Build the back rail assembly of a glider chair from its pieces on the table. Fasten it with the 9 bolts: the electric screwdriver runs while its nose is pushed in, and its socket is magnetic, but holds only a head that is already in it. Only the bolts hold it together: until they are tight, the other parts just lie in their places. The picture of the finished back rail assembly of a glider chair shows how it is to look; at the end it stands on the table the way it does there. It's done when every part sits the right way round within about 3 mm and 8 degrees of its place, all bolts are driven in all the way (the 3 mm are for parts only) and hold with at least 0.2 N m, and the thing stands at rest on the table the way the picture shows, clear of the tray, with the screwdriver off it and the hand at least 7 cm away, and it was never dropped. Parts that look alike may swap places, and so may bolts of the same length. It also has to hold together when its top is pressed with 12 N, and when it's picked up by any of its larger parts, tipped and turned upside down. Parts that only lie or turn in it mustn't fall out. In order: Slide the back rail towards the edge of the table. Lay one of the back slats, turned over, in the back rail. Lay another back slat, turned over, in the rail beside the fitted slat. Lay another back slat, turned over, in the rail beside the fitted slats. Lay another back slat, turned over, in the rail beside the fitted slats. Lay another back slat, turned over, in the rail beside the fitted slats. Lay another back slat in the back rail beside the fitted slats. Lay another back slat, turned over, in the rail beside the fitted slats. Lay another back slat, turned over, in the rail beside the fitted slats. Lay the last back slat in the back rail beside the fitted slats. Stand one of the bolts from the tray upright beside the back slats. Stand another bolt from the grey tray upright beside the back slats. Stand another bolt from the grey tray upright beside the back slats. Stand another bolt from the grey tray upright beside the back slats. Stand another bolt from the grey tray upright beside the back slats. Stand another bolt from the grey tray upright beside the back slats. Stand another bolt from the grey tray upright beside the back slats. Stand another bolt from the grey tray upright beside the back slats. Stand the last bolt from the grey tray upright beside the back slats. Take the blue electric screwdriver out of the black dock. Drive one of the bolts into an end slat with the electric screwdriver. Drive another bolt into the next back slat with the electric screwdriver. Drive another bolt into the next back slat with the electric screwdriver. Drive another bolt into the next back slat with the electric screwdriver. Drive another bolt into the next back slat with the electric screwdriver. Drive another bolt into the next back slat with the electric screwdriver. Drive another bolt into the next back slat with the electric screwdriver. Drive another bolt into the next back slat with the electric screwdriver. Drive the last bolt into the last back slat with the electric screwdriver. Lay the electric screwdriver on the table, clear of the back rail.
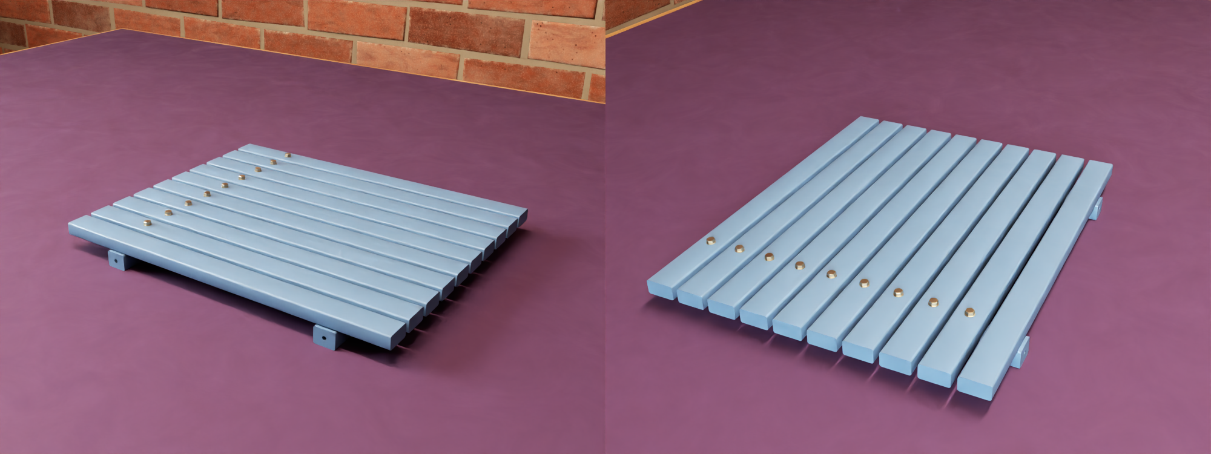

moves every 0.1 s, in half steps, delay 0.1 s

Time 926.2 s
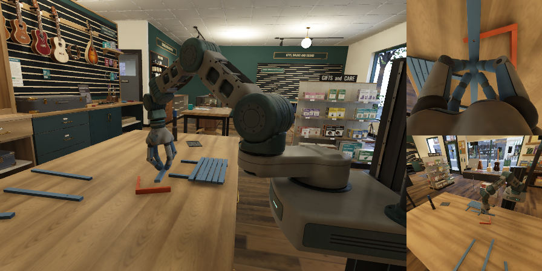C512 R465576465514599497435511575022t500479656i520500656m500520656r479500656e498477422

R552502593501512497500
R549508585503510497500
R541516578503510497500
R532522562503508497500
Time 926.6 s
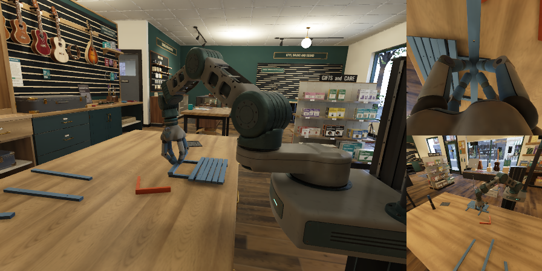C512 R476578484517599497441513580022t500479656i520500656m500520656r479500656e501482435

R525526546501506497500
R516524530
R508516518502502499500
R503506507
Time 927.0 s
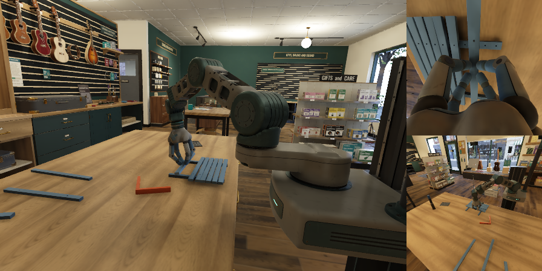C512 R481583493518598496445514582022t500479656i519500656m500520656r479500656e501486442

R501500502
hold
hold
hold
hold
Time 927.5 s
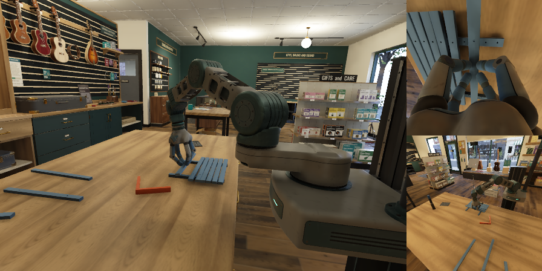C512 R481583494518598497445513583022t500479656i519500656m500520656r479500656e502486442

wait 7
R502500499
R504500500
R510502502
R517504503
R522506505
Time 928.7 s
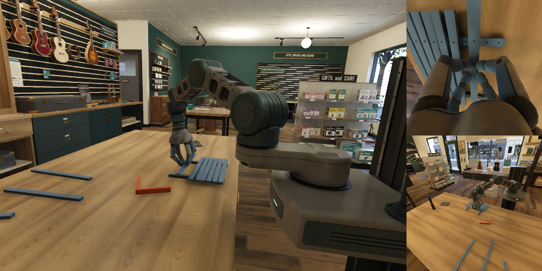C512 R483584494519598497445513582022t500479656i519500656m500520656r479500656e502486442

R523508503
R521510502
R513510501
R506508499
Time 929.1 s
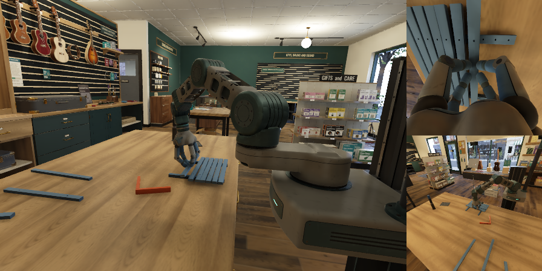C512 R487586495518598497445513583022t500479656i519500656m500520656r479500656e504486443

R504506498
R502504499
hold
hold
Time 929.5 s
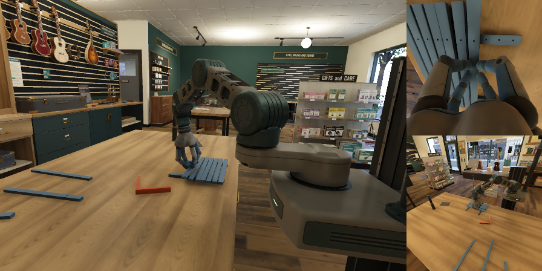C512 R488587495518598497445513582022t500479656i519500656m500520656r479500656e504486443

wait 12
R500500500
R500504500
R500508500
hold
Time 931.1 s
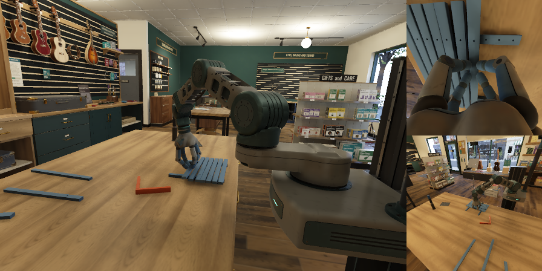C512 R488588495519598497445513583022t500479656i519500656m500520656r479500656e504486443

R502502499
hold
R502500499498498501500
hold
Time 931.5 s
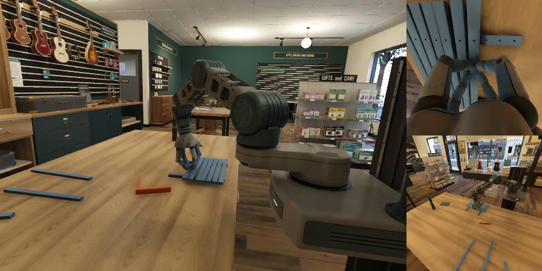C512 R488588495518598497445513582022t500479656i519500656m500520656r479500656e504486443

R500498500500500500500
R500500500
hold
hold
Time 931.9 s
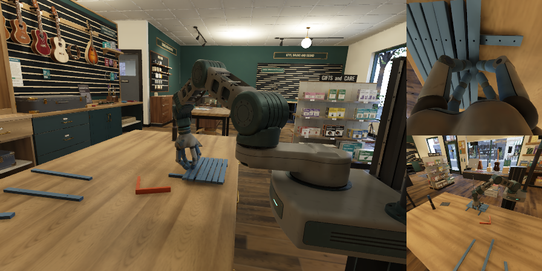C512 R488588495518598497445513582022t500479656i519500656m500520656r479500656e504486443

hold
hold
hold
hold
R502500499
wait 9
R500498500t500508496i486500493m500488494r513500493
Rt500499499i498500498m500499499r502500498
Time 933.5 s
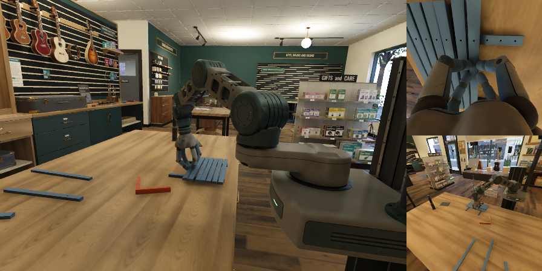C512 R488588495518598497445513582022t500479656i520500656m500520656r479500656e504486443

R501498502t500492501i509500501m500509501r492500501
Rt500490502i511500502m500511502r490500502
Ri511500502m500510502r490500502
Rt500497501m500505501r495500501
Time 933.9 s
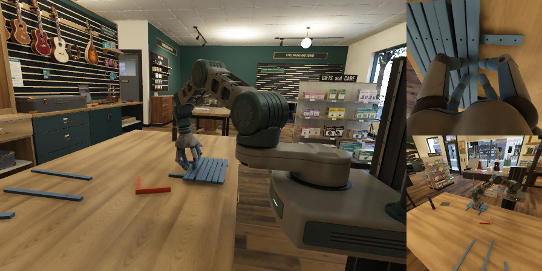C512 R489588495518598496445513582040t500470657i529500657m500529657r471500657e505486443

Ri502500500
hold
R500498500
R500496500
R499488498501502502500
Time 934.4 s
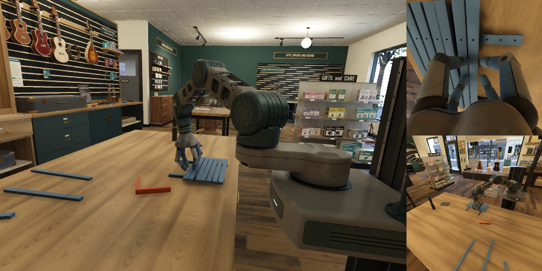C512 R488588495518598496445513582042t500469658i531500658m500531657r469500657e505486443

R501480497502502504500
R501470493501500508500t500493500i507500500m500507500r493500500
R500458489501500513500
R501452487503500516500e529462467
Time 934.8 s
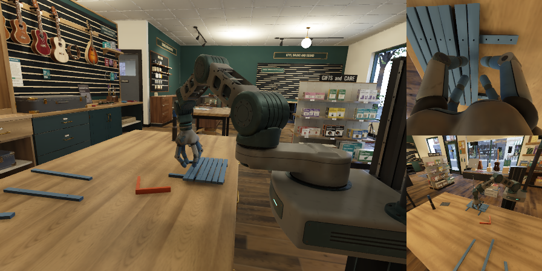C512 R488581494513599498445509583052t500464658i535500658m500535657r465500658e508480440

R500452485504500518500r498500500
R498462486503500516500
R499474492503500512500
R501486497501500506500
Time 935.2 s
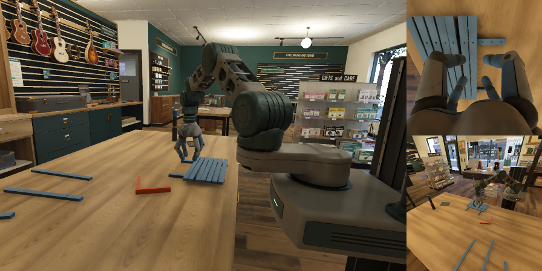C512 R488573491501600501444500583056t500463658i537500658m500537657r463500658e513473434

hold
R500498500
hold
hold
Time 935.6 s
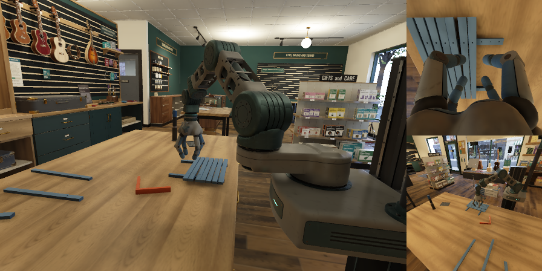C512 R488572491500600500444500583056t500463658i538500658m500537657r463500658e514473433

hold
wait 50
R500496500
R500490500
R497480499
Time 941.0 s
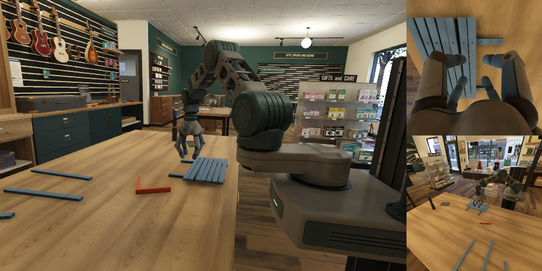C512 R488571491500600500444500583056t500463658i538500658m500537657r463500658e514472433

R492468497501502502500
R482454488500504504500
R469444479499508507500
R453438468498512510500
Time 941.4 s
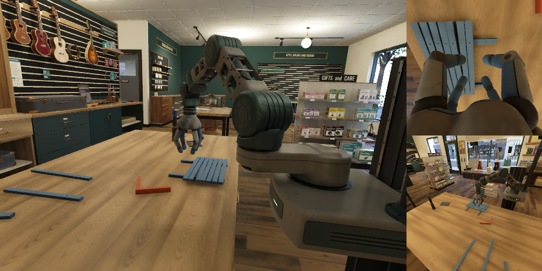C512 R484562488497600501447498585056t500463658i538500658m500537657r463500658e515468429

R440438459497516512500
R434446450495518513500
R428456447493518514500
R424470442494520516500
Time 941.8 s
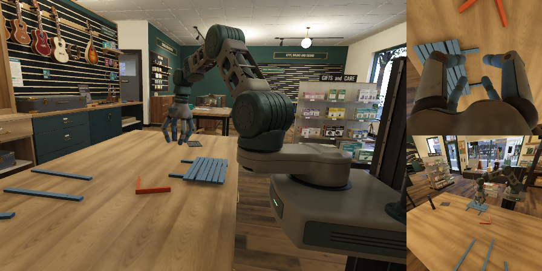C512 R470551478488599499458496591056t500463658i538500658m500537657r463500658e514464422

R422484443495522518500
R419494440493522518500
R418498438490522517500
R418500438490522517500
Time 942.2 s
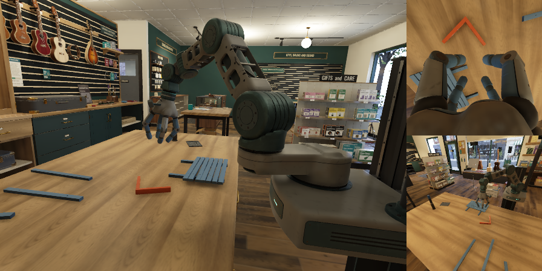C512 R452548466476597497475497597056t500463658i538500658m500537657r463500658e512462417

R417502436490522517500
R417502436488522518500
R414500435488522518500
R412500436488522518500
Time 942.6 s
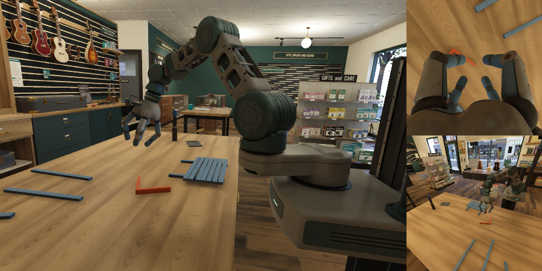C512 R434548452464593495491502600056t500463658i538500658m500537657r463500658e507463412

R412502436488520518500
R415504437487520519500e474520476
R417502441486520517500
R418500438486520517500
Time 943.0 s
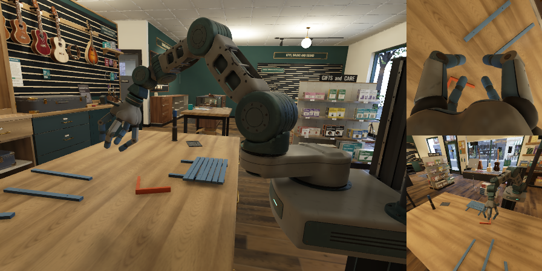C512 R415548438452587492506512599056t500463658i538500658m500537657r463500658e501467407

R418500438486520517500
R416502439486520517500
R413506438486520517500
R411506439484518518500
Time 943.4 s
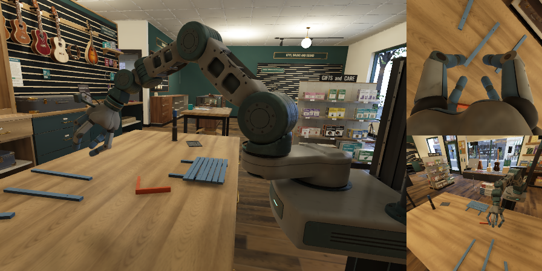C512 R397549425441580491518524595056t500463658i538500658m500537657r463500658e495471402

R414502440484518518500
R417500441483518516500
R416500439481516517500
R415502442481516517500
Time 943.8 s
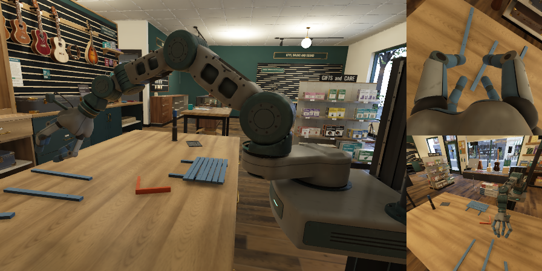C512 R378549411431572489526539588056t500463658i538500658m500537657r463500658e486478398

R414504444481516517500
R420502444483516516500
R429502448484514514500
R445500461488510512500
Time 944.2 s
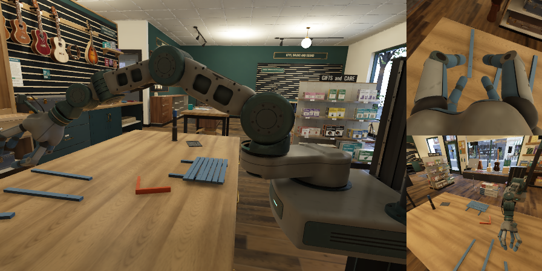C512 R361549399423563488531553579056t500463658i538500658m500537657r463500658e478488394

R464500479492506508500
R483500492496504506500
R495500498
hold
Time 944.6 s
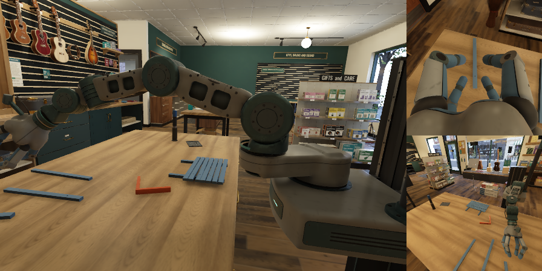C512 R356549396420559488531557576056t500463658i538500658m500537657r463500658e476492393

hold
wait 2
R500500500
R500508500e499514498
R500522500e499528498
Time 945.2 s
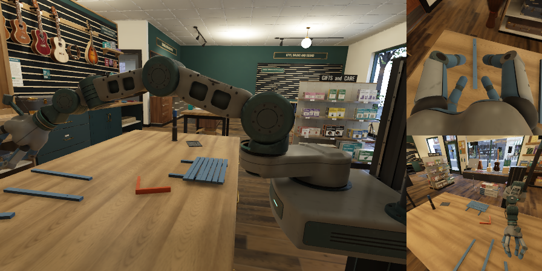C512 R356549396420559488531557576056t500463658i538500658m500537657r463500658e476493392

R500536500e500540500
R500548500e500550500
R500558500e500558500
R500562500e500564500
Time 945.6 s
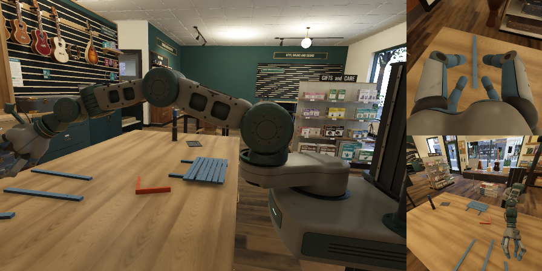C512 R356558396420559488531557576056t500463658i538500658m500537657r463500658e476503392

R500564500e501566502
R500562500e502564504
R500556500e502558504
R500544500e502546505
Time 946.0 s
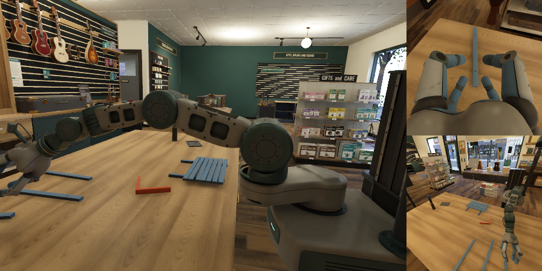C512 R356571396420559488531557576056t500463658i538500658m500537657r463500658e476516392

R502530499e502532505
R501514502
hold
hold
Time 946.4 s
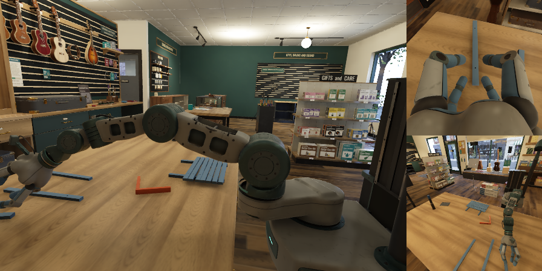C512 R356576396420559488531557576056t500463658i538500658m500537657r463500658e476520392

hold
R500502500
hold
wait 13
R498504501
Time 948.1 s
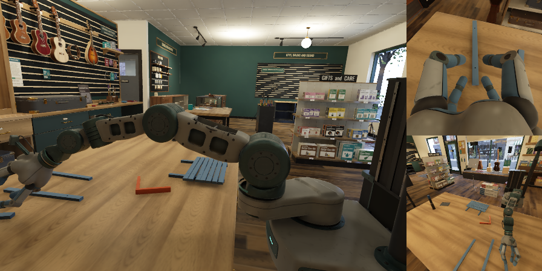C512 R356577396420559488531557576056t500463658i538500658m500537657r463500658e476520392

R496510502
R492520501
R489528500
R490532502500498500500
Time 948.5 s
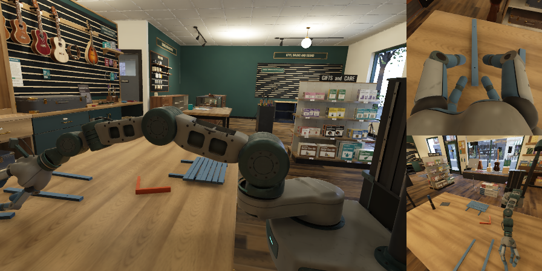C512 R354581396420559488531557576056t500463658i538500658m500537657r463500658e475524393

R492532501
R496526502500500500500
R500522500
R500516500
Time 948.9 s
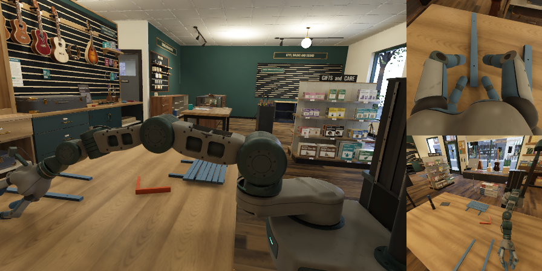C512 R353586396420559488531557576056t500463658i538500658m500537657r463500658e473529394

R500518500
R500516500
R502510499
hold
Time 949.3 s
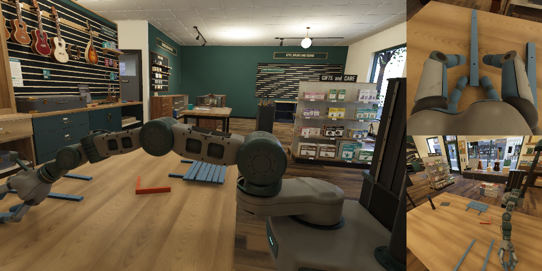C512 R353589396420559488531557576056t500463658i538500658m500537657r463500657e473530394

hold
R500504500
hold
Rr498500501
Rm500502501
Rt500508500i493500500m500494501r506500501
R500506500t500513500i488500500m500489500r511500500
R499506498t500513500i488500500m500488500r512500500
R499506498t500506500i488500500m500488500r511500500
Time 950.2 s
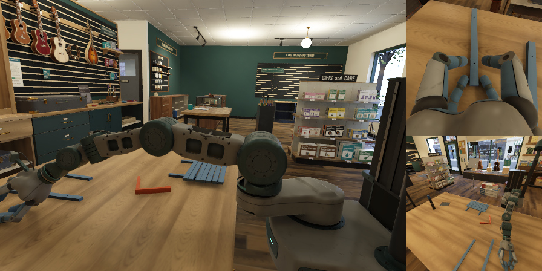C512 R354590396420559488531557576038t500472658i530500658m500529658r471500658e473531394

R500504500t500506500i494500500m500498500r506500500
R501506502t500502499m500498499r502500499
Rt500504498i497500498m500494497r507500497
R501506502t500505497i492500496m500488495r512500495
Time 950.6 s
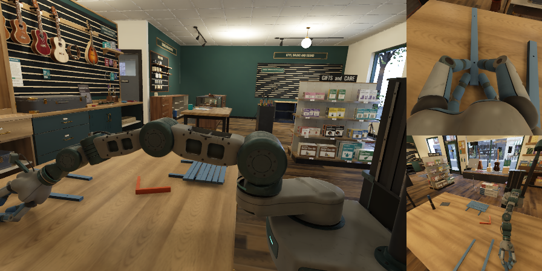C512 R354590396420559488530557576028t500479657i522500658m500526658r475500658e473531394

Rt500508496i487500493m500483493r517500492
hold
Ri494500497m500484493
hold
